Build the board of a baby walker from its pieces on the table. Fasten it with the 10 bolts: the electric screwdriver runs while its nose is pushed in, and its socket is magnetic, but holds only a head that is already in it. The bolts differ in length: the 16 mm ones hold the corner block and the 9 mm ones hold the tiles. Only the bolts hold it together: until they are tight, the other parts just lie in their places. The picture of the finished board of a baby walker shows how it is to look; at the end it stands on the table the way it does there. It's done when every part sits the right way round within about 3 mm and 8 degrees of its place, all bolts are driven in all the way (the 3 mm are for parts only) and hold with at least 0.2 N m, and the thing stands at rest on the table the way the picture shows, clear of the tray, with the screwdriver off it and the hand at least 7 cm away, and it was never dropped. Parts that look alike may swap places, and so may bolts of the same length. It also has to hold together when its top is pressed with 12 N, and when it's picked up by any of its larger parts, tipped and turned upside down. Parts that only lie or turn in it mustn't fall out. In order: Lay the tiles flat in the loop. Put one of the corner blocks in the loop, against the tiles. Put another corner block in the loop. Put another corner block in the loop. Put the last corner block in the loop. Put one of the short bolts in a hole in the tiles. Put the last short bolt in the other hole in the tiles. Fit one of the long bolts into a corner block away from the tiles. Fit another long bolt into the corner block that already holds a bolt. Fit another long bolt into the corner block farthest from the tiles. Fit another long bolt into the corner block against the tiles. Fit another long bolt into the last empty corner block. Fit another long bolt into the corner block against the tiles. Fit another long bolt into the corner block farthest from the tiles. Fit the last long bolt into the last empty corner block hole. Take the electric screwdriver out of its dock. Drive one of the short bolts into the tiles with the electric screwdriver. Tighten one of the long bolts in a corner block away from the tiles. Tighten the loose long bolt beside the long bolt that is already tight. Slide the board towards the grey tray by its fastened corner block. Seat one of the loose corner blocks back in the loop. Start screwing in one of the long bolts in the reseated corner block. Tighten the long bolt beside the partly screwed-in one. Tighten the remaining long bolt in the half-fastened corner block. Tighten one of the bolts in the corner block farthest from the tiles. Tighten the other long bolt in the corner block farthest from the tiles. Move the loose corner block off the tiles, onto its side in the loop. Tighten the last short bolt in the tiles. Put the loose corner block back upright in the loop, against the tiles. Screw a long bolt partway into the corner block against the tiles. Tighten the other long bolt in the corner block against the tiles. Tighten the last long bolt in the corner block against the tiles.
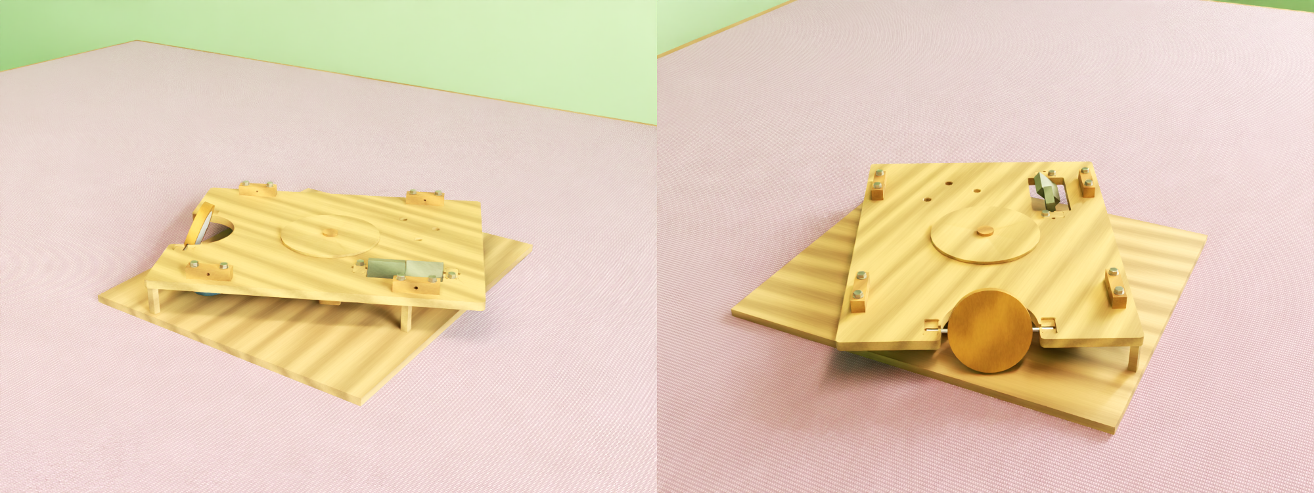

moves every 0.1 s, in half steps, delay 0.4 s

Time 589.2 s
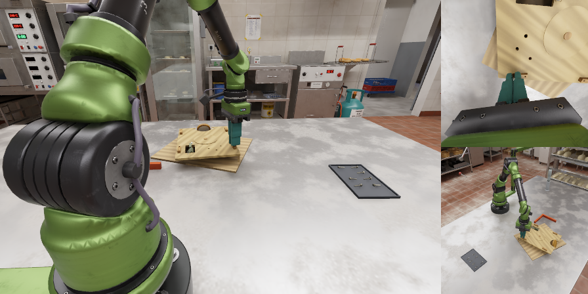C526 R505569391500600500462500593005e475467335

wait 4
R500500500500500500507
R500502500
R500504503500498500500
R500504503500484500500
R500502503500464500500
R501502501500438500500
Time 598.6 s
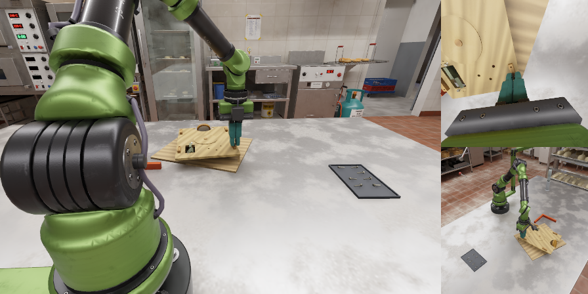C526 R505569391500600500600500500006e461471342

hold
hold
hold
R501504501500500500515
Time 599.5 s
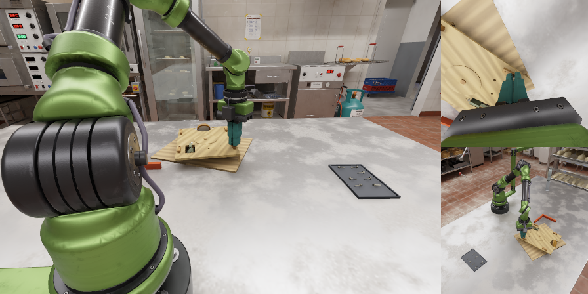C526 R505569391500600500581500442006e455475345

hold
hold
hold
hold
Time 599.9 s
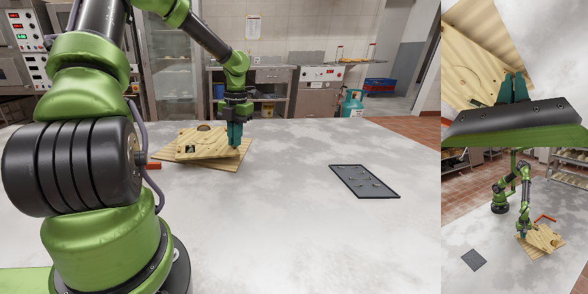C526 R505570392500600500581500442009e455475345

hold
hold
hold
hold
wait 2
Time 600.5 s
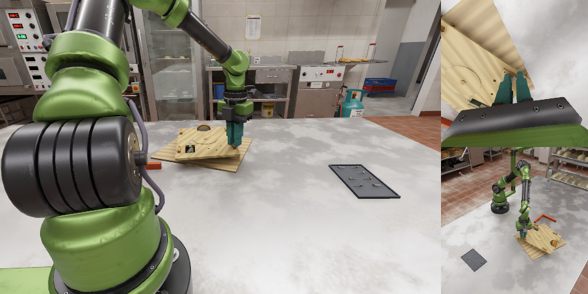C526 R505570392500600500581500442014e455475345

hold
R500500500500500500503
hold
hold
R500500500500500500497
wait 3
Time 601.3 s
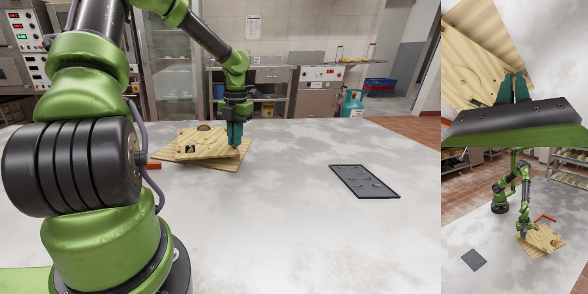C526 R505570392500600500581500442013e455475345

hold
hold
hold
hold
hold
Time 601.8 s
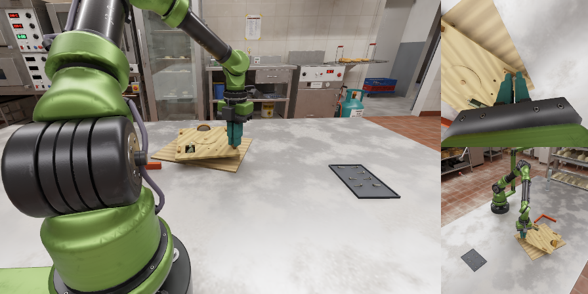C526 R505570392500600500581500442010e455475345

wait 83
R500494500
R503486500
R513472498499494499500
R527464492497486494503
R546464485497476489500
R563470479495464485500
R575478471491454481500
R582484466488450481500
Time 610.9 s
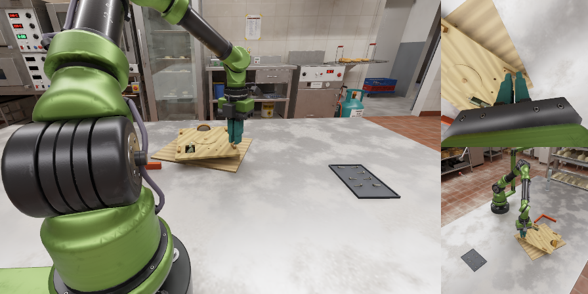C526 R506567391501600500582499443010e455473344

R582488466485448481500e529492492
R581492468485446481500
R582494469484446482500
R583496468481446483500
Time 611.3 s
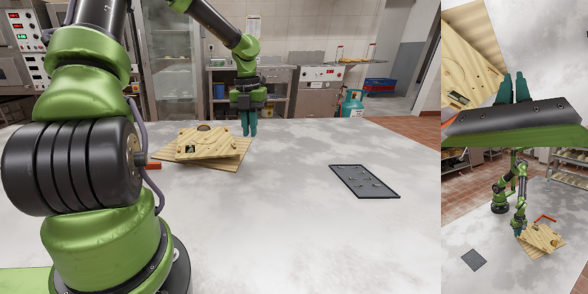C526 R518560387512599497593488465013e459471342

R581496468479446484500
R575498465478446485500
R573500464478446485500
R569504466475446486500
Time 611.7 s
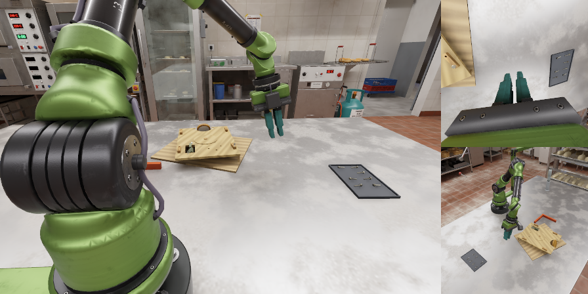C526 R536558380527596494596474505013e465470341

R568506467474446487500
R565508473473446489500
R562510473473446489500
R558514475473446489500
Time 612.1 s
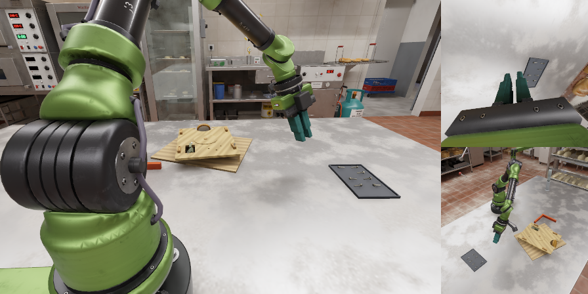C526 R553558373540591492582468547013e472470340

R555522472471446490500
R548530474470448492500
R543538477473454491500
R536538481477460493500
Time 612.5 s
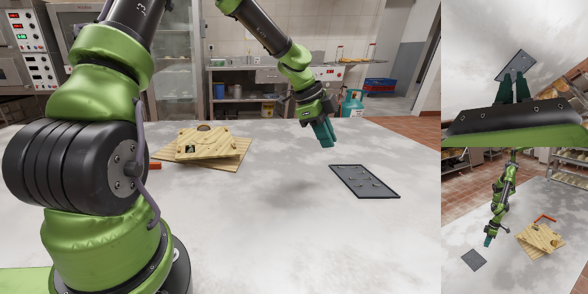C526 R565559367550586493558473577013e478471339

R525530485484472494500
R515520489490482496500
R507510495
hold
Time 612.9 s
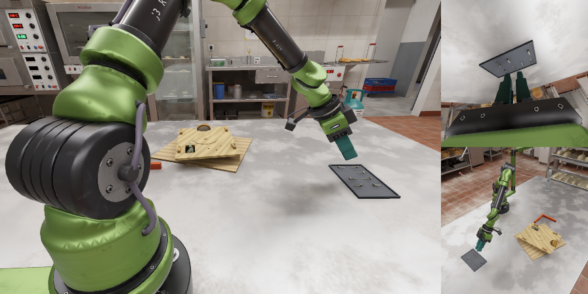C526 R577566361559581496518492598013e486473340

R500500500500500500500
R500500500
hold
hold
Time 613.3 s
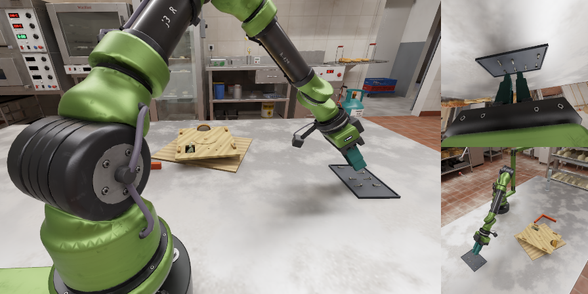C526 R581570359561579498503500600013e489476340

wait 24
R500504500
R501508499
R501516499
R501526499
R501526501
R503520503
R501512501
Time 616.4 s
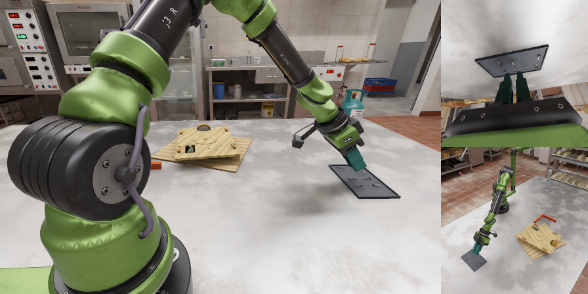C526 R581571359561579498503500600013e490476341

hold
hold
hold
hold
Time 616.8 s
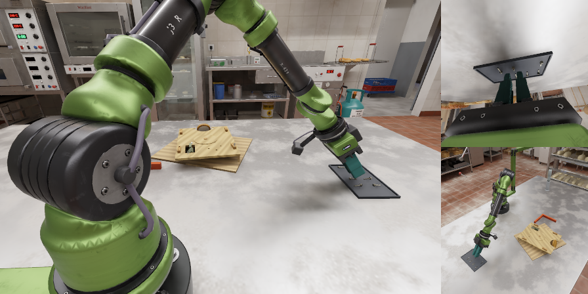C526 R582576359561579498503500600013e491479343

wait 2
R501502501
hold
R499506501
R499508501
R497510500
R497508500
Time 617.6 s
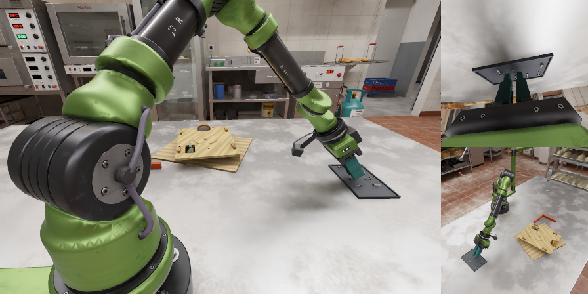C526 R582577359561579498503500600013e491480343

R497508500
R500508500
R500508500
R500500500
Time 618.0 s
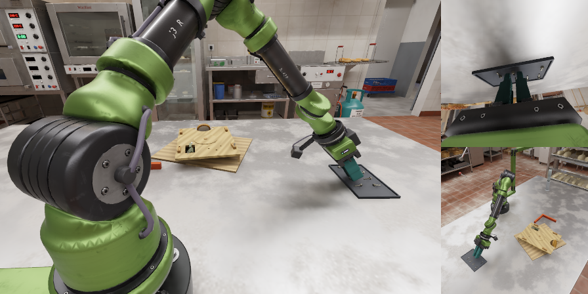C526 R582579359561579498503500600013e491481344

hold
hold
hold
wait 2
R500500500500500500495
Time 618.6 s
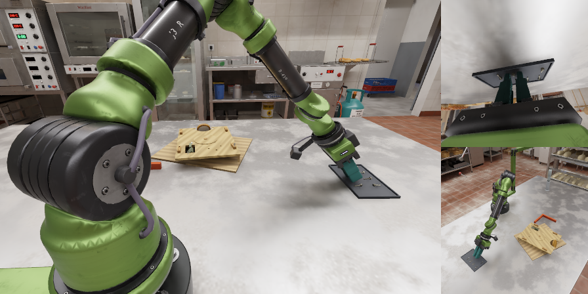C526 R581579359561579498503500600013e491481345

hold
hold
R500500500500500500504
R500500500500500500504
R500500500500500500504
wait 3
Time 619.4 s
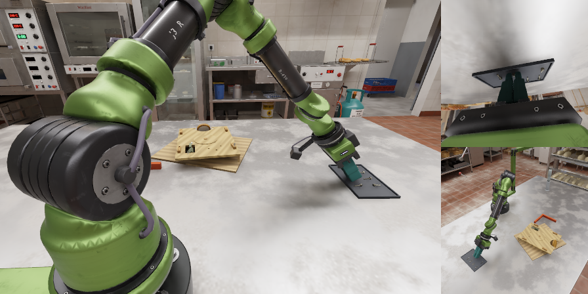C526 R581579359561579498503500600007e491481345

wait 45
R501498499
R501492499
R499480501
R493466505502498504500
R485454513505498513500
R474444528508496521500
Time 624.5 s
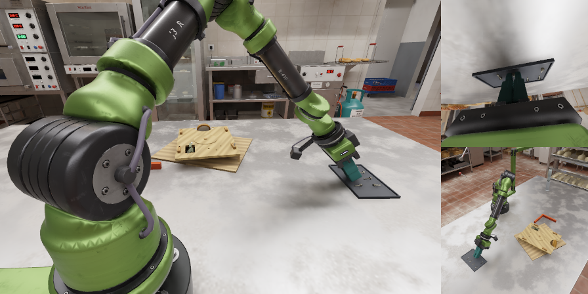C526 R582579359561579498503500600006e491481345

R460442544511494529500
R445450555513490536500
R432460563513490542500
R422470565512490546500
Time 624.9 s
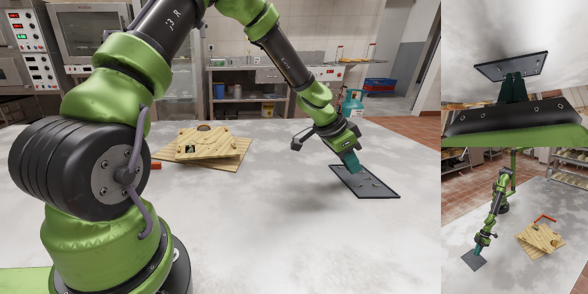C526 R580573360558581500502499600006e491475339

R418480563509490549500
R418492558508490551500
R418498555504490552500
R417502549500490551500
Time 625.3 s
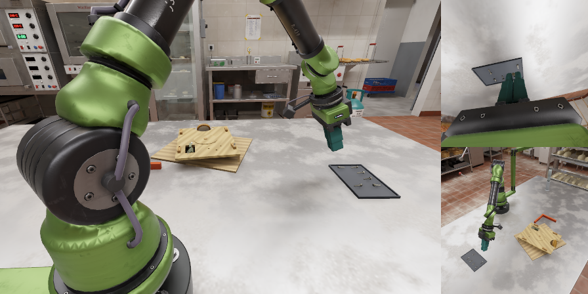C526 R569562371536593510497490599006e495468327

R414506544497490551500
R410508540494490551500
R407510537491490551500
R404514531485488552500
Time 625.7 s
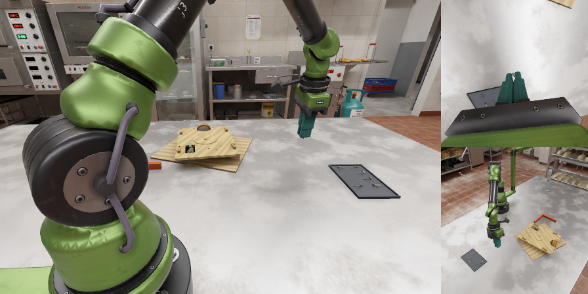C526 R551559384500599517495483598006e500470326

R408516524484488550500
R415518520484490545500
R429516516485492538500
R451514509488494525500
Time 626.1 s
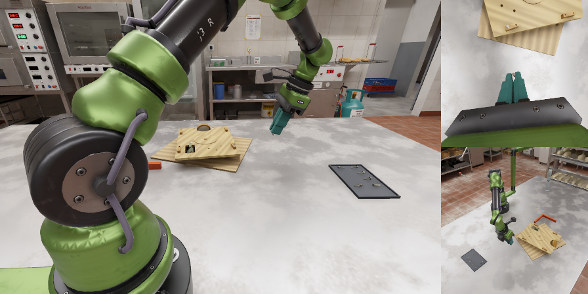C526 R532560392463592511493486599006e506479332

R472510504494496513500
R490504502497498506500
hold
R500500500
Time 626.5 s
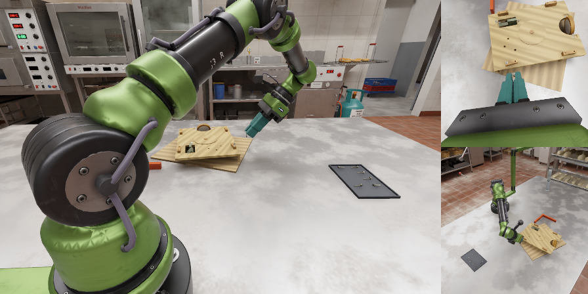C526 R515564397435576497489495599006e509492340

hold
hold
hold
hold
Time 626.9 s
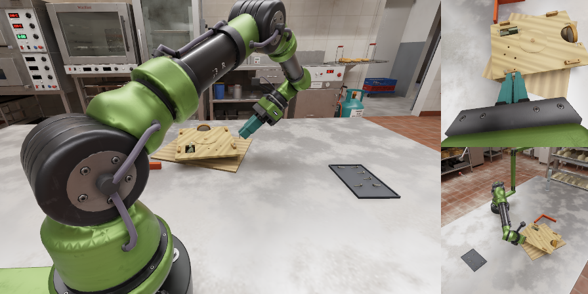C526 R511565397430571493487497599006e510495342

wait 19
R494502500
R490504502
R487504502
R489504501
R490504499
R490504499
R489504501
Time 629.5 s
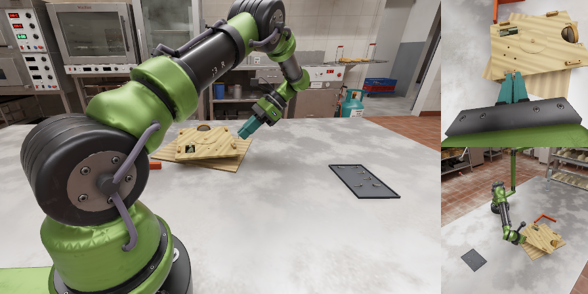C526 R510565398430572493487497599006e509495342

R489504501
R490506499
R493508499
R499508499
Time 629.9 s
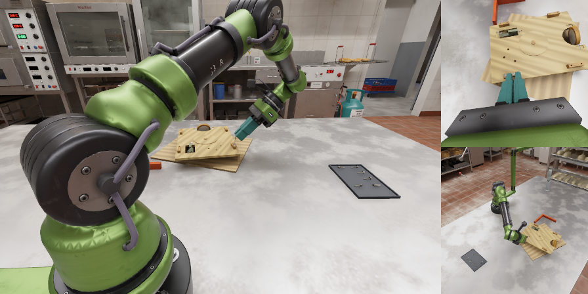C526 R508566398430571493487497599006e508494342

R499506499
R501504499
R500502500
R500502500
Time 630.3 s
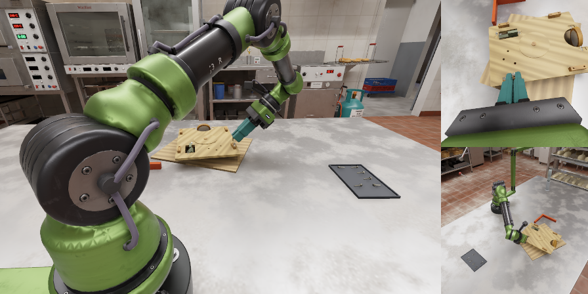C526 R506567397430572493487497599006e508493342

R497502500
R499502499
R500502500
R500504500
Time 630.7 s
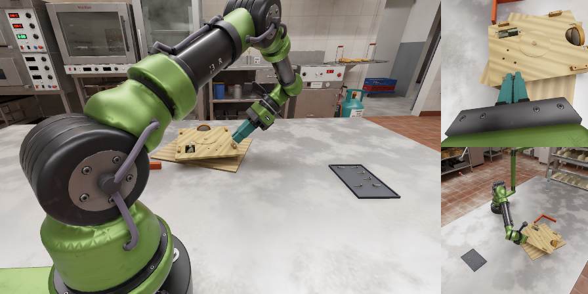C526 R506568397430571493487497599006e508493342

R501504499
R501504499
R503504500
R503506500
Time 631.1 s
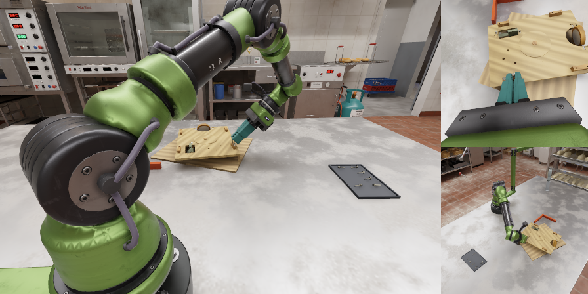C526 R505569397430571493487497599006e508493342

R503504500
R503504500
hold
hold
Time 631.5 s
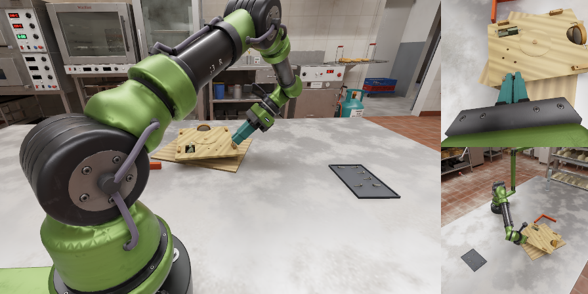C526 R506570397430571493487497599006e508494343

hold
hold
hold
R500500500500500500514
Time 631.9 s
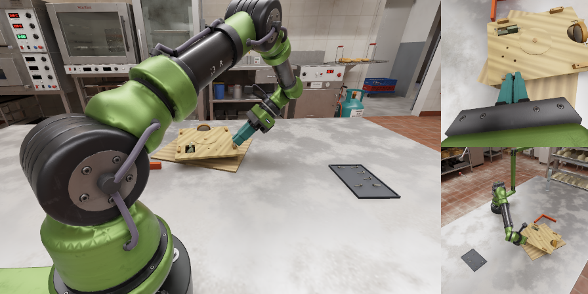C526 R506570397430571493487497599006e508494343

R500500500500500500505
hold
hold
hold
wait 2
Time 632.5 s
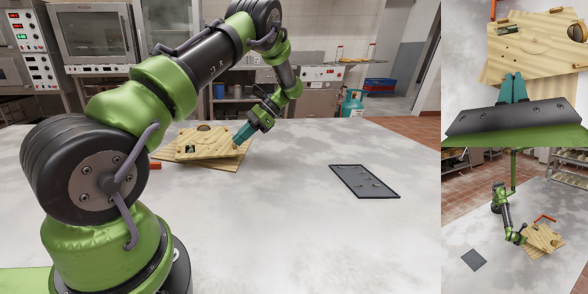C526 R506570397430571493487497599006e508494343

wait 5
R500500500500500494500
R500500500501500487500
R497498500502500477500
R497496500504500469500
R496496502503500464500
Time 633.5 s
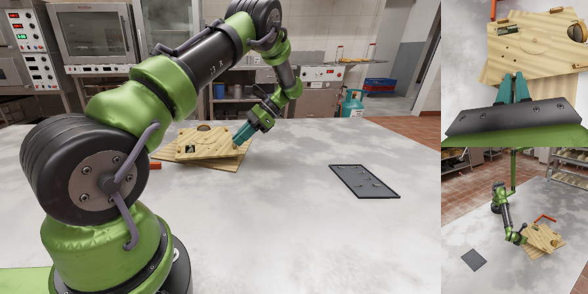C526 R506571397431572493487497599011e508494343

R499496501503502464500
R497496500503502464500e458454486
R499498499504500463500
R499498499504500463500
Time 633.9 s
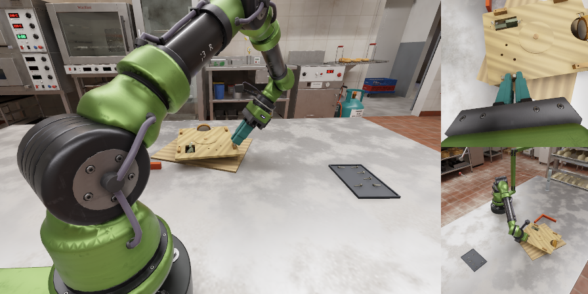C526 R506570397445583495487497599011e503487342

R499498499503500464500
R499500499503500464500
R497500500501500466500
R497498500501500472500
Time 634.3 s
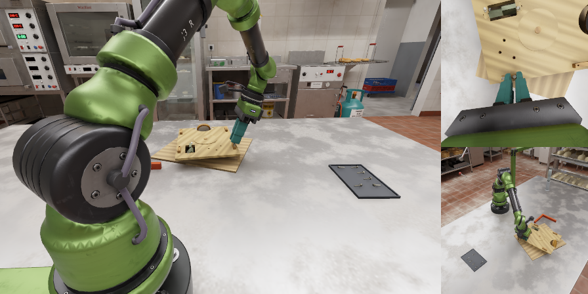C526 R505570397469595497487498599011e494477339

R497496500503500481500
R500498500502500491500
R499500501500500497500
hold
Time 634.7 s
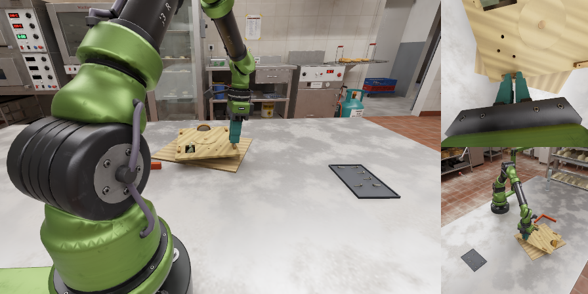C526 R505569397494600499487500599011e483471338

hold
hold
hold
hold
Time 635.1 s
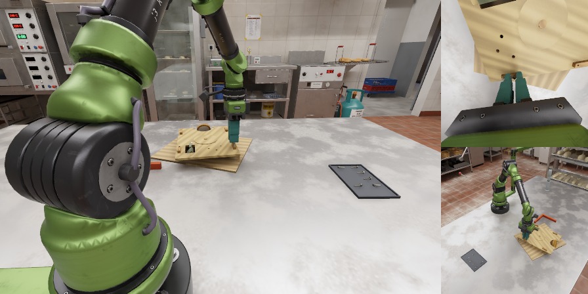C526 R504569397500600500487500599011e479469337

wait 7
R500500497
R500502497
hold
hold
hold
hold
hold
